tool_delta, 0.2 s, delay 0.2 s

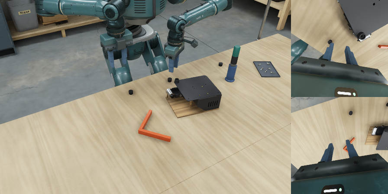R -106 554 907, 0 100 0, 87 0 50, 40. L 130 678 1067, 0 100 0, -50 0 -87, 36. Base. Camera 794, 0 63 78, 100 0 0

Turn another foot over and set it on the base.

R500500500 L471464549500500500508 B500500500
